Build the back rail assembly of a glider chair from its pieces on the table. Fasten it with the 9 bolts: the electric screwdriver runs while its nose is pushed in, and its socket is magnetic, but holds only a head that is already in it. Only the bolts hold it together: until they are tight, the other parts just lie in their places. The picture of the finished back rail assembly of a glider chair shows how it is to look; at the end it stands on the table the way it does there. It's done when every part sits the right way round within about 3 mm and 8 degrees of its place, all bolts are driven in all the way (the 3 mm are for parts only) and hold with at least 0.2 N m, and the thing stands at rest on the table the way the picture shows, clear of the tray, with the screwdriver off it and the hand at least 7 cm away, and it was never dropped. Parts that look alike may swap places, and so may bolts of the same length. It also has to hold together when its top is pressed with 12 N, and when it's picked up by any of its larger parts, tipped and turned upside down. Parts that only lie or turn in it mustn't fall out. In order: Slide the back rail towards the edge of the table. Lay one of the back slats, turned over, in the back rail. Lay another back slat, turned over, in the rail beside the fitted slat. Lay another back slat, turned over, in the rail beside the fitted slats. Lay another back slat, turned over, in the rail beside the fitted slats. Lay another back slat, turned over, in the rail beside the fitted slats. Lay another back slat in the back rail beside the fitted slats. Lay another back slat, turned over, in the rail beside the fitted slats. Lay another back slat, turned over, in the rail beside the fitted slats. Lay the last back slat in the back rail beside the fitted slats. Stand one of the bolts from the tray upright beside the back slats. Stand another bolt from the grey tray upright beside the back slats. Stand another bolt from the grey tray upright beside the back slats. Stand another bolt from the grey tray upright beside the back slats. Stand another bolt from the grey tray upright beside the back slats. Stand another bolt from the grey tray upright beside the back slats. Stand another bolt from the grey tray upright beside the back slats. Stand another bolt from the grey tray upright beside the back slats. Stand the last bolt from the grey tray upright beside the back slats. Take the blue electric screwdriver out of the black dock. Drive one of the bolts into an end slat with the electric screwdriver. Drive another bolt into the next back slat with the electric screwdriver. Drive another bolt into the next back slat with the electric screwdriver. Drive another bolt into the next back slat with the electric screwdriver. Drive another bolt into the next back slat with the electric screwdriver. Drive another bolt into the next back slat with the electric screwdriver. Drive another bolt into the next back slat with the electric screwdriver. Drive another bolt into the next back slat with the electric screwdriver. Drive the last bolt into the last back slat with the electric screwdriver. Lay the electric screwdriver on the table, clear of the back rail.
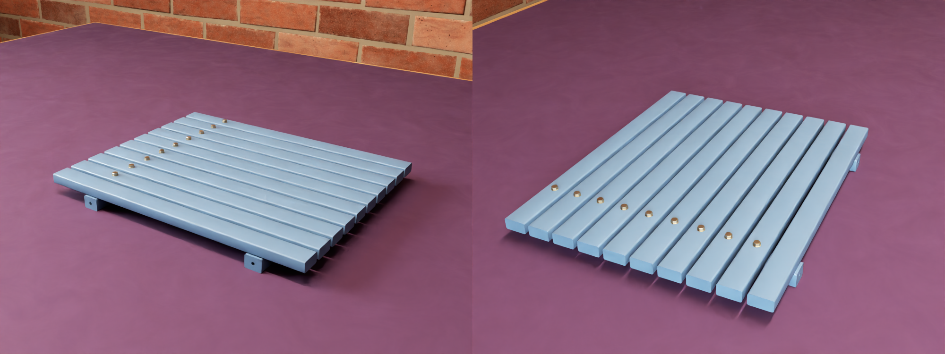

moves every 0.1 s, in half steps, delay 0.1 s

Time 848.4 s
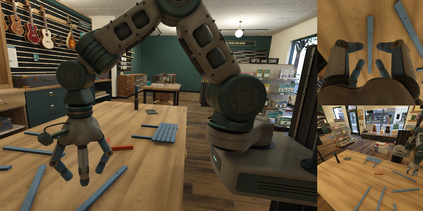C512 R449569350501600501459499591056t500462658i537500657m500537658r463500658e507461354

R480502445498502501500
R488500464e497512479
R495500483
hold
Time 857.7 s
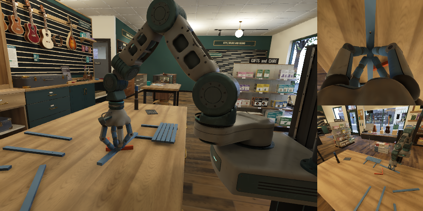C512 R461576421500600501452499588022t500480656i521500656m500521656r480500656e505461390

R515500603502496499500
R515500603
R513500604500496500500
R511500604
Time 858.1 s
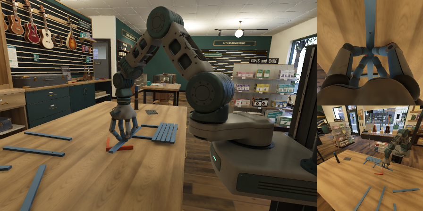C512 R464577440501600501450500586022t500480656i521500656m500521656r480500656e504464404

R510500605501496502500
R510498605503496501500
R510498607502496499500
R510498607
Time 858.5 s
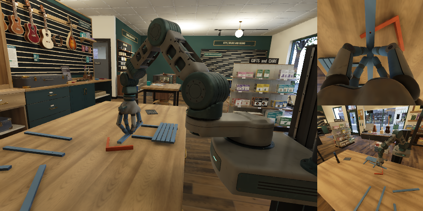C512 R466576463501600501447499585022t500480656i521500656m500521656r480500656e504468419

R512498606501496502500
R512498602501496502500
R514504595500496500500
R512514587
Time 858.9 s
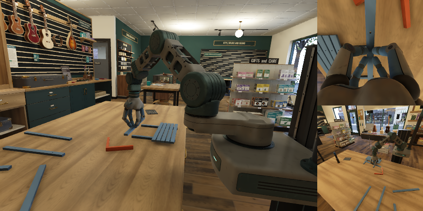C512 R469577484501600501445500583022t500480656i521500656m500521656r480500656e505474435

R511522569503498501500
R509526551503498501500e502536534
R506520532
R503514521
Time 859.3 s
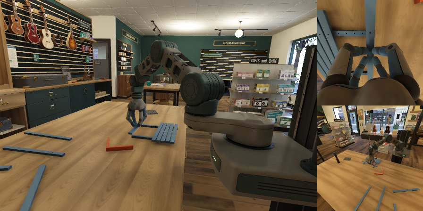C512 R471582496501600501444500583022t500480656i521500656m500521656r480500656e505482443

hold
R501502502
hold
hold
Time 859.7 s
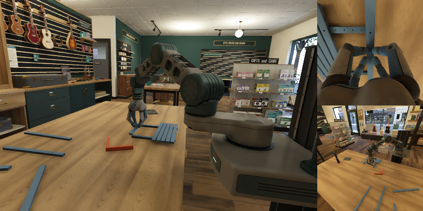C512 R471583498500600501444499583022t500480656i521500656m500521656r480500656e505483444

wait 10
R499500498
R499502498
R498506495500498500500
R498510490
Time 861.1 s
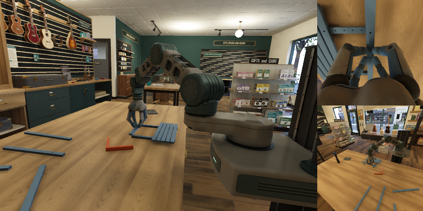C512 R471583497500600501443499582022t500480656i521500656m500521656r480500656e505483444

R499512487
R498514486
R496514486
R496514486
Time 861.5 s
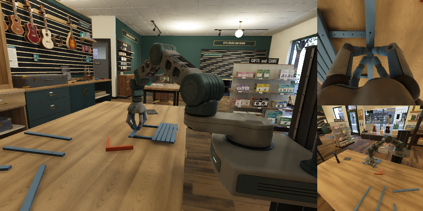C512 R470587494500600501443499582022t500480656i521500656m500521656r480500656e504483443

R499512487
R498508490
R498504495
hold
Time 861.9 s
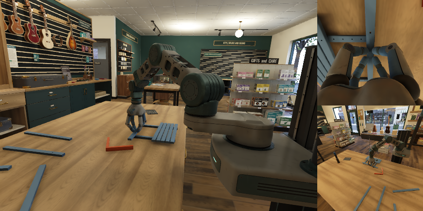C512 R470588492500600501443499582022t500480656i521500656m500521656r480500656e503483442

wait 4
Ri483500492m500483491r516500492
Rt500504497i491500495m500491494r508500495
Rt500492500i505500500m500505499r494500500
Rt500484502i515500502m500515502r484500502
Rt500482502i518500502m500518502r481500502
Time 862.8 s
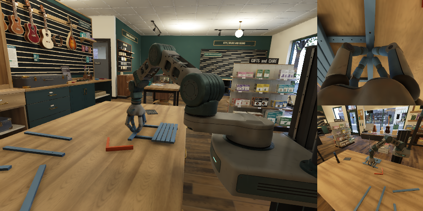C512 R470588492500600501443499582033t500473656i525500656m500525656r475500656e503483442

Rt500489501i513500502m500513502r487500502
Rt500496500
Rm500501500
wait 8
R500494500
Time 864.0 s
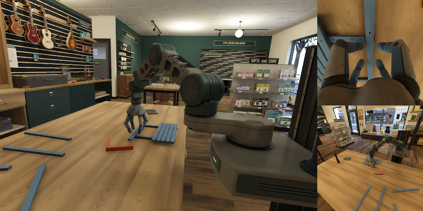C512 R470588492500600501443499582056t500462657i538500658m500537657r463500658e503483442

R500488500
R502482504498508501500
R501478508498518501500
R503480516500532500500
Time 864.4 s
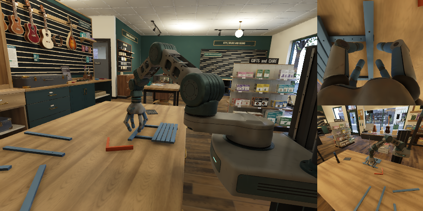C512 R470585493500600501448499586056t500462657i538500658m500537657r463500658e504482442

R503484523500544500500
R506492528500556500500
R506496532500562500500
R508498532500562500500
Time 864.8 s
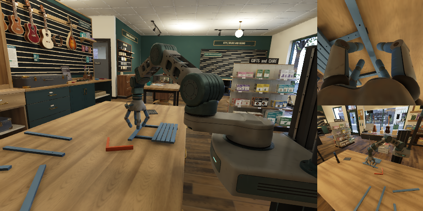C512 R471582499501600501485499599056t500462657i538500658m500537657r462500658e505484445

R505498531500562500500
R508498532500564500500
R508498532501564502500
R505496531501562502500
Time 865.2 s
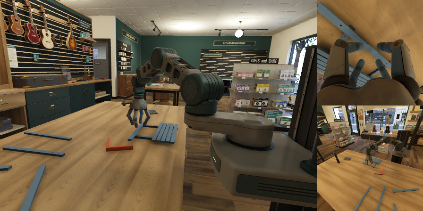C512 R472582505501600501532499595056t500462657i538500658m500537657r462500658e506487449

R505496531500562500500
R504496529500562500500
R505498531500564500500
R504496529501562502500
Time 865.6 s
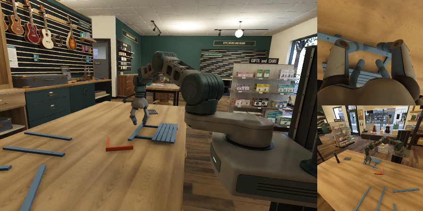C512 R473581512501600500571499570056t500462657i538500658m500537657r462500658e507491454

R505496531500562500500
R505494531500562500500
R506496532500564500500
R506496532501564502500
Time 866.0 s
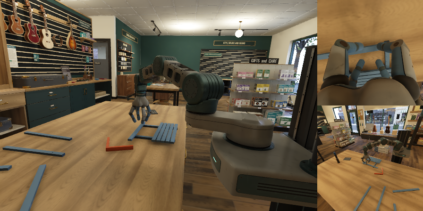C512 R474580518501600500595499530056t500462657i538500658m500537657r462500658e508496458

R505496531501560502500
R507498525500554500500
R505498522500546500500
R502500514500532500500
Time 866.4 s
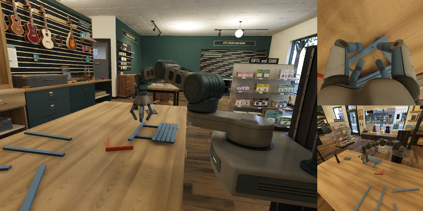C512 R475580524500600500599499490056t500462657i538500658m500537657r462500658e510500463

R501498508500518500500
hold
hold
hold
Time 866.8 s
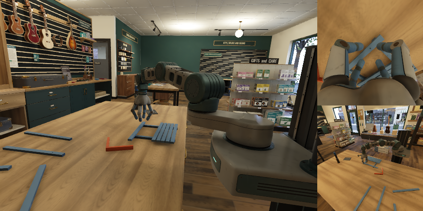C512 R475579525500600499598499482056t500462657i538500658m500537657r462500658e510501464

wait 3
Rt500498501i503500501m500502501r497500501
Rt500486504i523500504m500515504r477500504
Rt500466505i553500500m500531505r449500500
Rt500455501i569500488m500546501r435500490
Rt500465497i558500481m500542496r437500478
